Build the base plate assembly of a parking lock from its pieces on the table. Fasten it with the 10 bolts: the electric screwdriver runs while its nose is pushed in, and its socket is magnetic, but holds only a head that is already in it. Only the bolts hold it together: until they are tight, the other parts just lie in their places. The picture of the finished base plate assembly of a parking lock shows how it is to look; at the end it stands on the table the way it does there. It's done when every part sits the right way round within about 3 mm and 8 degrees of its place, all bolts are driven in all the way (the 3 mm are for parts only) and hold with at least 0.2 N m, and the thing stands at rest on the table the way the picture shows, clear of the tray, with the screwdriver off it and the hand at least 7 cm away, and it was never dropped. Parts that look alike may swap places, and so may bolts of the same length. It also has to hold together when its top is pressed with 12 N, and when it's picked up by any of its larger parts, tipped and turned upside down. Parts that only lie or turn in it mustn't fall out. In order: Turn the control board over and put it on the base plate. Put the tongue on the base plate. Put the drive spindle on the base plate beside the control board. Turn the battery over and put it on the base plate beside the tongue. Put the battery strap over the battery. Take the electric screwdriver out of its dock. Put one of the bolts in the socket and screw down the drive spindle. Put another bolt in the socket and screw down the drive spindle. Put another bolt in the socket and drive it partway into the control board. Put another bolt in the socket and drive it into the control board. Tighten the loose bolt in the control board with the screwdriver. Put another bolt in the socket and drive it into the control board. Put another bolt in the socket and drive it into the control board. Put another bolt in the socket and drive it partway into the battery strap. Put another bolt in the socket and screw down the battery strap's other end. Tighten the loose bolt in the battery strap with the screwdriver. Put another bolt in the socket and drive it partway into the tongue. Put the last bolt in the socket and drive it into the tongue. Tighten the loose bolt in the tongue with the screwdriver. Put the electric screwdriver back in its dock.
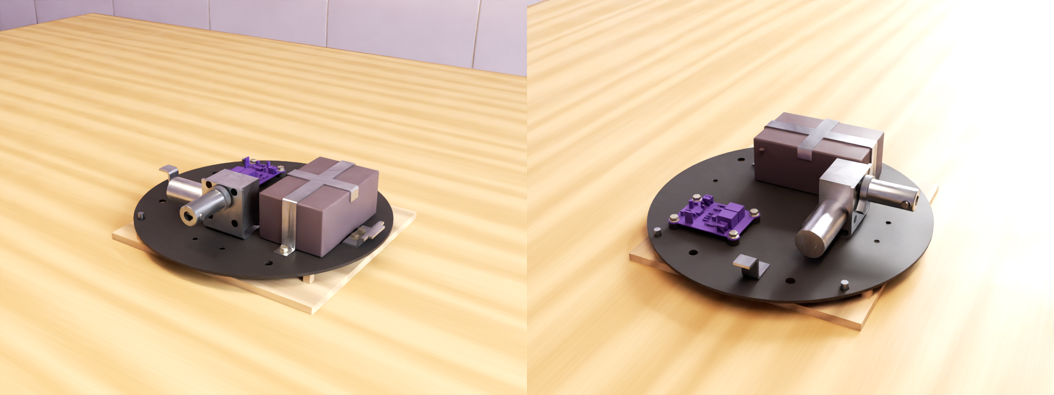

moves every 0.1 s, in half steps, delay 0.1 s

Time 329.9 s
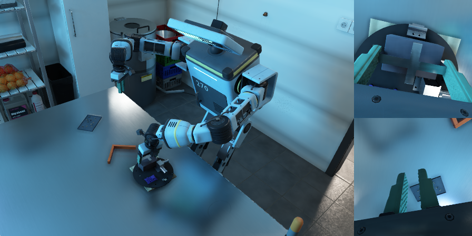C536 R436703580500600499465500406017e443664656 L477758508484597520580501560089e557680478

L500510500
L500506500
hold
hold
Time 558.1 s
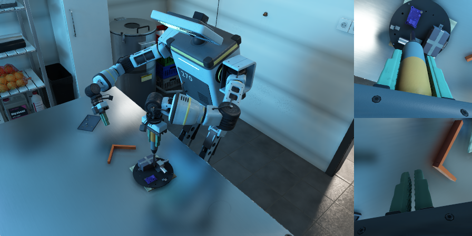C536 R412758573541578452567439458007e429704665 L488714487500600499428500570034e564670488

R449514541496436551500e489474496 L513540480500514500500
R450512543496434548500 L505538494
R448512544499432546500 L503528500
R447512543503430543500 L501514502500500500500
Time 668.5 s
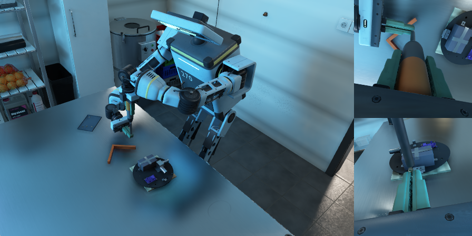C536 R453749540563518424423500436002e443723653 L453709540500600500565500424034e524669513

L501500502
hold
R500500500 L500498500
hold
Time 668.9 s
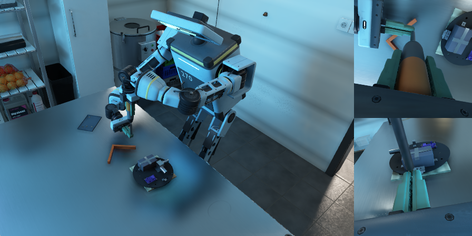C536 R453749540563518424423500436002e443723653 L453710540500600500565500424034e524670512

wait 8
L500500500
L502500499500508500500
L502502499500524500500
L500500500500540500500
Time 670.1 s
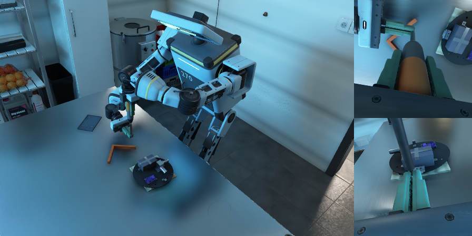C536 R453749540563518424423500436002e443723653 L453710540500600501563500422034e524670513

L500500500500554500500
L500500500500562500500
R500500500500500500504 L500500500500564500500
L500500500500564500500
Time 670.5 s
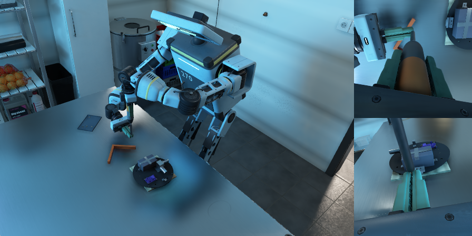C536 R453749540563518424423500436002e443723653 L453710540500600500529500404034e524670513

L500500500500564500500
L500502500500564500500
L500500500500566500500
R500498500500500500500 L500500500500566500500
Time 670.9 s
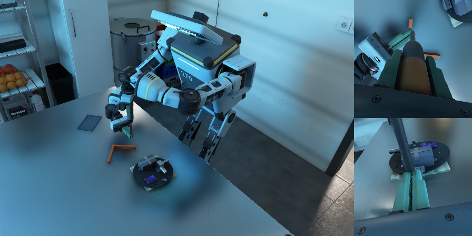C536 R453749540563519424423500436002e443723653 L453711540500600500482500402034e524670513

L500500500500564500500
L500500500502564499500
L500498500502566499500
L501498502500560500500
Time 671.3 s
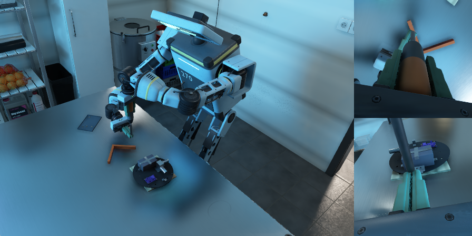C536 R453749540563519424423500436002e443723653 L453711540501600500443501418034e524670513

L501500502500552500500
L502500499502538499500
L502500499502518499500
hold
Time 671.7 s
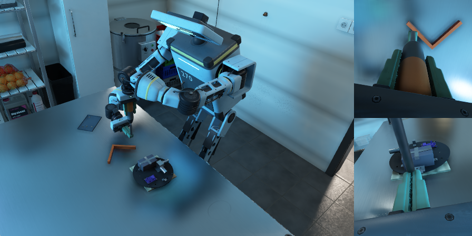C536 R453749540563519424423500436002e443723653 L453711540500600500414500449034e524670513

hold
hold
Le494542512
hold
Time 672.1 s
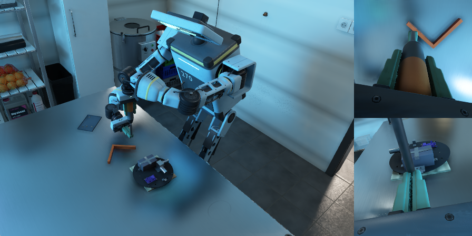C536 R453749540563519424423500436002e443723653 L453710540500600500412500453034e524670513

hold
hold
hold
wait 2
R500500500500500500514
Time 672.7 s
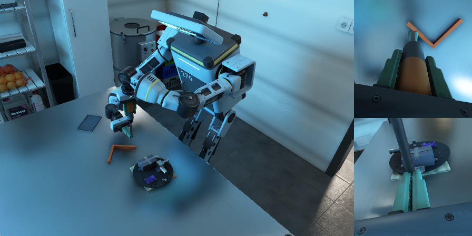C536 R453749540563519424423500436002e443723653 L453711540500600500412500453034e523676514

R500500500500500500513
hold
hold
hold
hold
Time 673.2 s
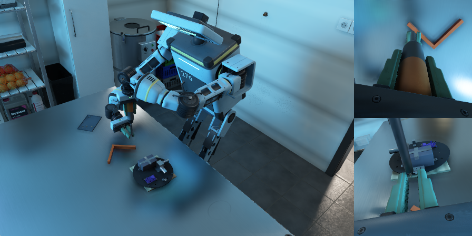C536 R453749540563519424423500436015e443723653 L453711540501600501412501453034e523676514

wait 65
R500500503 L500496500
R494498509 L500490500
R486498518500500503494 L502482499500502500500e502480493
R470498530497498510500 L509476488500508500500e512468483
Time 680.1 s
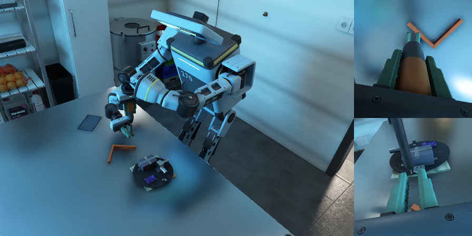C536 R452749541563519424423500436015e443723653 L453710540501600501412501453034e523675514

R456500538496496521500 L520478473500516500500e524464472
R441504542490492543500 L534488452500526500500e543464457
R435516544487486562500 L545504433500536500500
R427516540485480574500 L548506424500542500500e561496451
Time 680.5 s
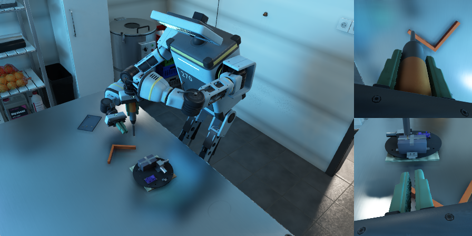C536 R442750550560530426429478433008e439720659 L459707532501600500406501467034e528668508

R425520537485474579500 L549508423500546500500
R421520537486470578500 L552510423500546500500
R422522539489466576500 L555514423500544500500
R422518539492460576500 L555510423498546501500
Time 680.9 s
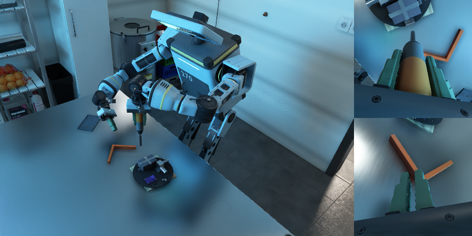C536 R425754558550555433468439427008e434713662 L469710515501600500400501501034e541669498

R425518539495456574500e479462498 L553508425498546501500
R424518542499452571500 L552508426500544500500
R423518543502448569500 L547510427499542498500e554498479
R424518542504444565500 L540518437499536498500
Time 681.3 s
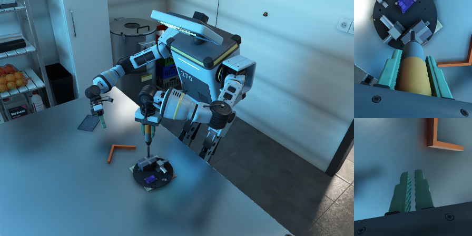C536 R408758567534577445530436429008e430705662 L481712498500600500406500534034e555671491

R424516542507442562500 L529526453500528500500
R423516543512440559500 L516538475500516500500
R424516545517438555500 L506540491
R425516544519436551500 L502532499500502500500
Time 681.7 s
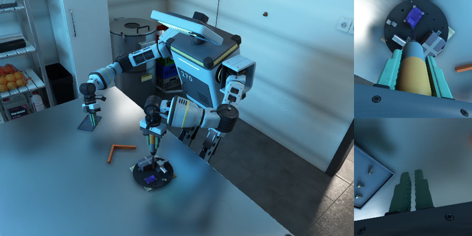C536 R392762577516591462580466451008e428700660 L486719490500600500413500549034e563673489

R429512539519440546500e495474476 L500518500
R446506528517454532500 L500508500
R465504517511470522500
R486506508506486511500
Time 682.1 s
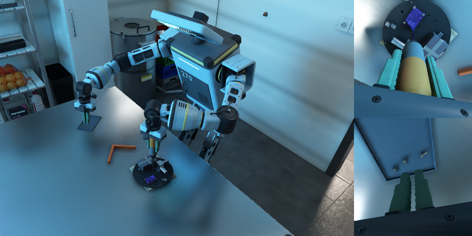C536 R379764584500598478599497485008e426695655 L486723490500600500413500550034e563675489

hold
hold
hold
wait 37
L500502500
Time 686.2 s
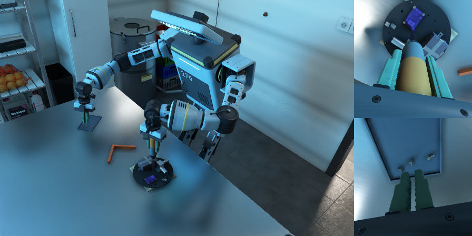C536 R377764584498598479599500488008e426695654 L486723490500600500413500550034e563675489

L500512500
L499520498
L499526498
L502524499
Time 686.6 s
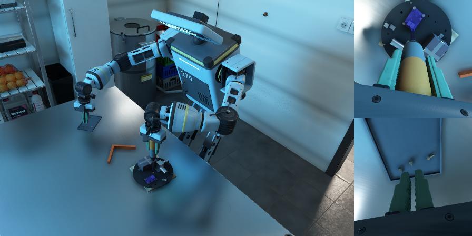C536 R377764584498598479599500488008e426695654 L486727489500600500413500550034e563676489

L500516500
L500506500
hold
hold
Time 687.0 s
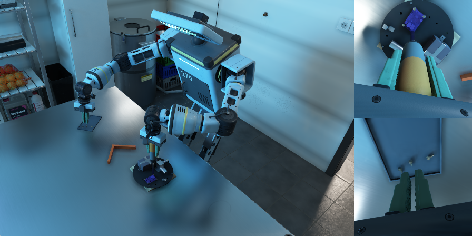C536 R377764584498598479599500488008e426695654 L486730489500600500413500550034e563678489

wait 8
L498498501
hold
L500500500
L500502500
hold
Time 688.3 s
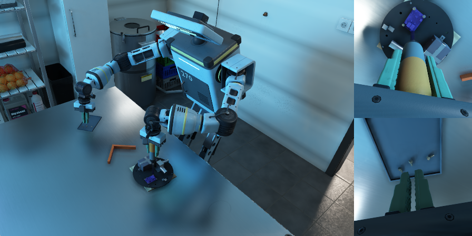C536 R377764584498598479599500488008e426695654 L486730489500600500413500550034e563678489

L498500501
hold
hold
hold
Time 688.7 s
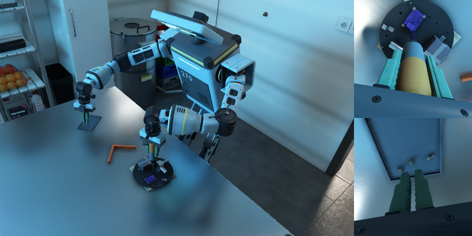C536 R377764584498598479599500488008e426695654 L486731489500600500413500550034e563679489

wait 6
L500504500
L500510500
L500516500
L500518500
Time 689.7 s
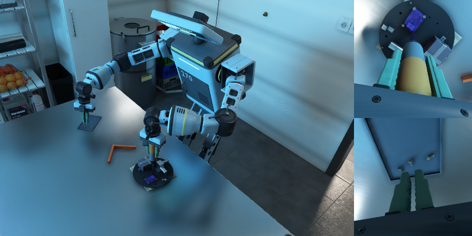C536 R377764584498598479599500488008e426695654 L486732489500600500413500550034e563679489

L500518500
L500512500
hold
hold
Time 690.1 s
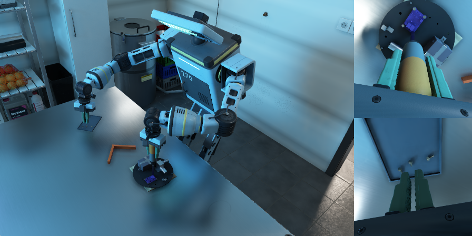C536 R378764585498598479599500488008e427695654 L486733489500600500413500550034e563680490

L500514500
hold
L500512500
hold
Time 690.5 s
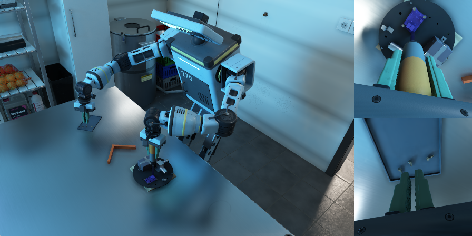C536 R378764585498598479599500488008e427695654 L486733490500600500413500550034e563680490

hold
hold
hold
hold
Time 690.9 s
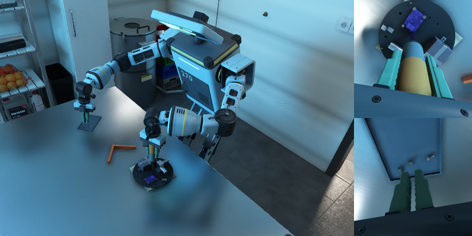C536 R378764585498598479599500488008e426695654 L486733489500600500413500550034e563680490

hold
hold
hold
L500512500
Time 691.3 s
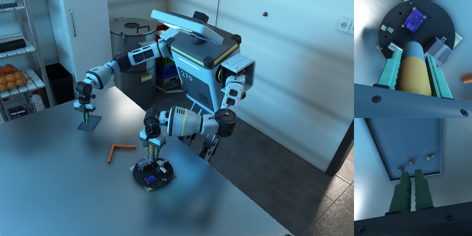C536 R378764585498598479599500488008e426695654 L486733489500600500413500550034e563680490

hold
hold
hold
hold
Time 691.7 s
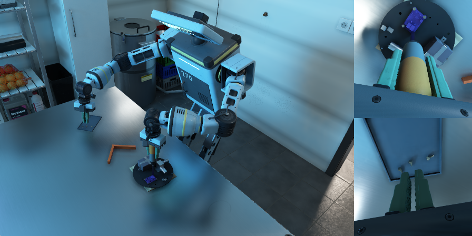C536 R378764585498598479599500488008e426695654 L486733489500600500413500550034e563680490

L500512500
hold
hold
hold
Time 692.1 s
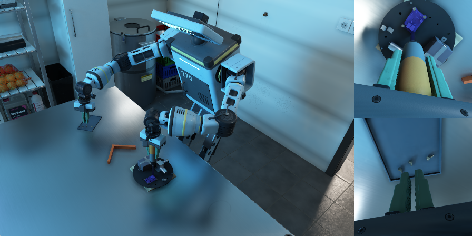C536 R378764585498598479599500488008e426695654 L486734489500600500413500550034e563680490

L500512500
hold
hold
L500512500
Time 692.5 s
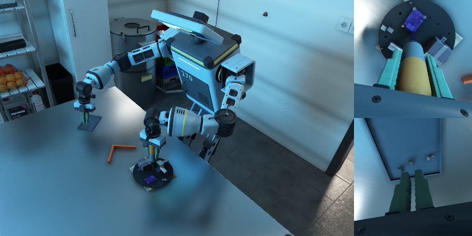C536 R378764585498598479599500488008e426695654 L486734489500600500413500550034e563680490

hold
hold
L500512500
hold
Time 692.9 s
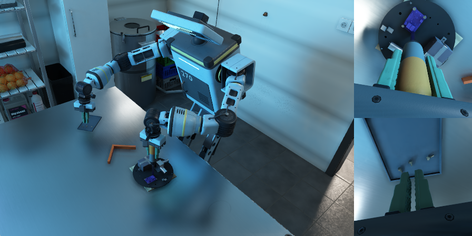C536 R378764585498598479599500488008e426695654 L486734489500600500413500550034e563680490

hold
L500512500
hold
hold
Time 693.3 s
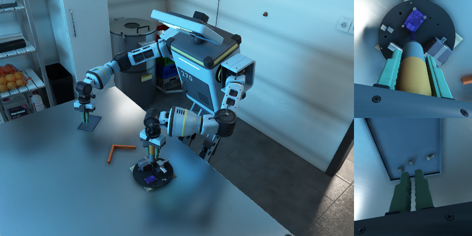C536 R378764585498598479599500488008e426695654 L486734490500600500413500549034e563680490

L500514500
hold
L500512500
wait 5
Le490620533
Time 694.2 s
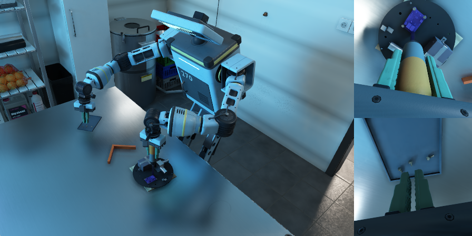C536 R378764585498598479599500488008e426695654 L486734490500600499413501550034e563680490

hold
hold
hold
R500500500
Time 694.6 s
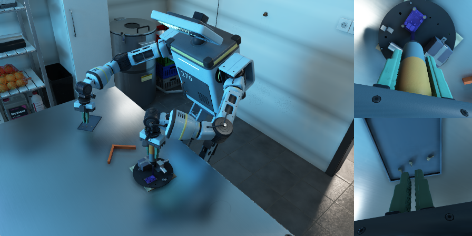C536 R377764585498598479599500488008e426695655 L486734490501600499413501550034e561695494

hold
L500506500
L500502500
L500496500
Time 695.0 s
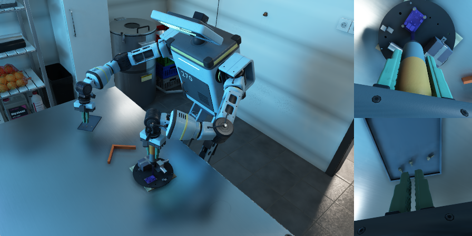C536 R377764585498598479599500488008e426695655 L486734489500600500413500550034e561694494

L500494500
hold
hold
hold
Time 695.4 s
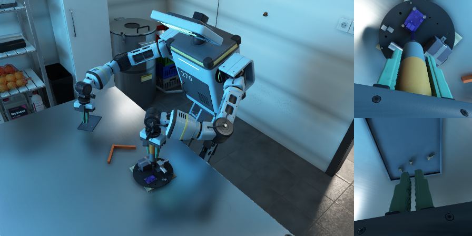C536 R377764585498598479599500488008e426695655 L486733489500600500413500550034e561694493

hold
hold
hold
hold
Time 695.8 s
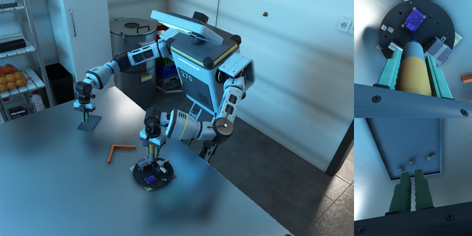C536 R377764585497598479599500488008e426695655 L486733489500600500413500550034e561694493

hold
hold
L500500500
L500506500
L500512500
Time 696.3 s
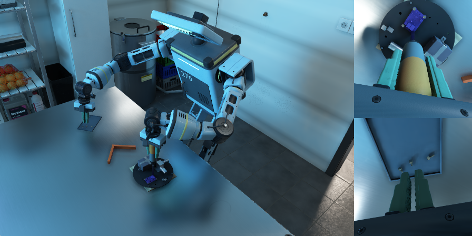C536 R377764585498598479599500488008e426695655 L486733489500600500413500550034e561694493

L500516500
L500514500
hold
hold
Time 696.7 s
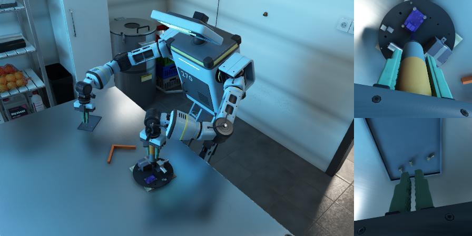C536 R377764585498598479599500488008e426695655 L486734489500600500413500549034e561695494

L500512500
hold
hold
L500512500
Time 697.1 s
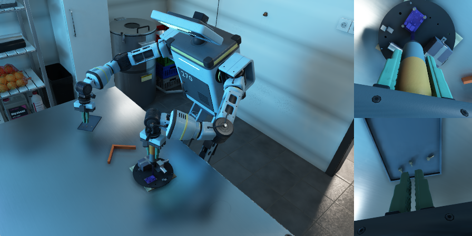C536 R378764585498598479599500488008e426695655 L486734489500600500413500550034e561695494

hold
hold
hold
hold
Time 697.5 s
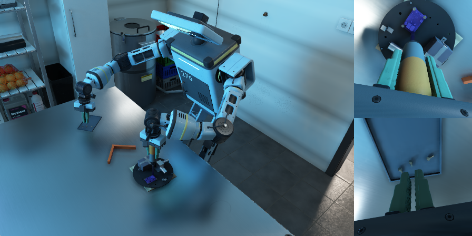C536 R378764585498598479599500488008e426695655 L486734489500600500413500550034e561695494

hold
hold
hold
L500514500
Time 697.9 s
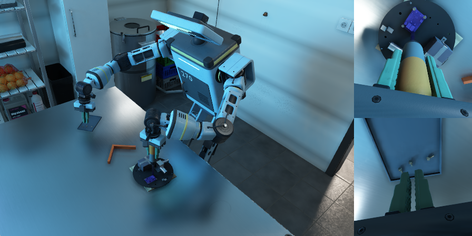C536 R378764585498598479599500488008e426695655 L486734489500600500413500550034e561695494

hold
L500512500
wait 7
Le497528512
hold
hold
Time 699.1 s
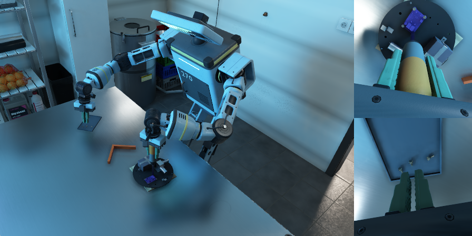C536 R377764585497598479599500488008e426695655 L486734490500600499413501550034e561696495

hold
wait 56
R499506496
R497514492500502500500
R497526490
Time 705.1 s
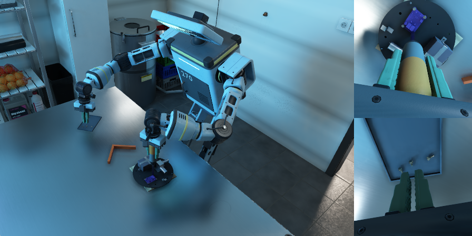C536 R377764585497598479599500488008e426695654 L486734489500600500413500550034e560697495

R496532488500504500500
R497530490
R498524494
R499516498
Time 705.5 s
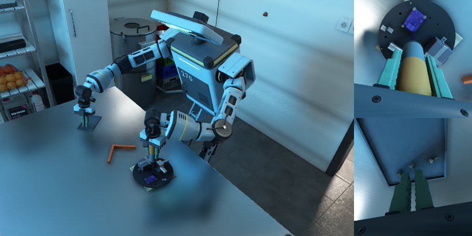C536 R377769583497598479599500486008e428698649 L486734489500600500413500550034e560697495

R500510500
hold
hold
R500504500502500499497
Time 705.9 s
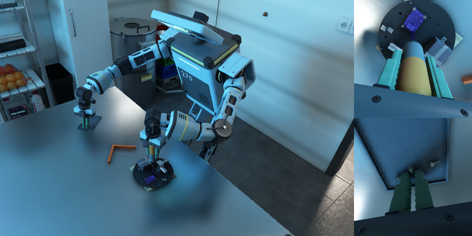C536 R377772582497598479599500486008e429698648 L486734490500600500413500550034e560697495

hold
hold
R500504500500500500504
hold
hold
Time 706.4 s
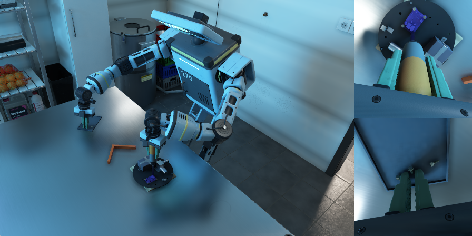C536 R377772582497598479599500486007e429698648 L486734490500600500413500550034e560697495

R500504500500500500504
hold
hold
hold
